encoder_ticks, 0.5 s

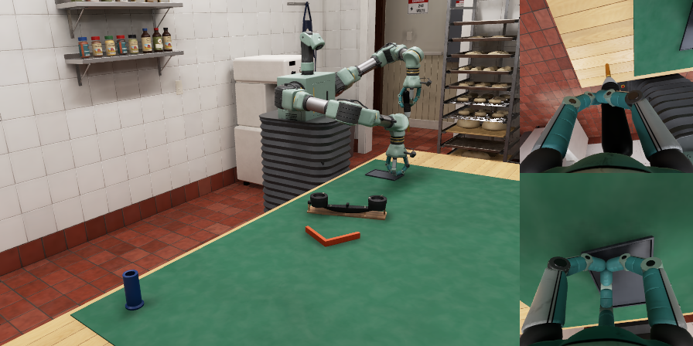R joints 85 13 -105 84 -119 87 4, 513 -21 6, 0 0 -100, -73 -69 0, 1, tips 0 -10 134, 8 4 134, -6 3 132. L joints 132 53 -121 109 -99 104 -55, 442 302 270, 1 0 -100, 33 -95 0, 31, tips 0 -10 136, -7 -18 142, -41 3 143. Torso joints 299. Base. Camera 1328 -1942 671, -62 73 -30, 77 63 -5
3015,2192,856,3008,690,3041,2093,1,0,-10,134,8,4,134,-6,3,132,3549,2647,672,3288,920,3234,1425,31,0,-10,136,-7,-18,142,-41,3,143,299,0,0,2048

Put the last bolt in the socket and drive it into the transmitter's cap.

3015,2208,854,3018,689,3038,2089,0,0,-10,133,8,4,133,-6,3,132,3550,2646,672,3286,921,3236,1423,16,0,-17,130,-27,15,114,3,1,128,299,0,0,2048
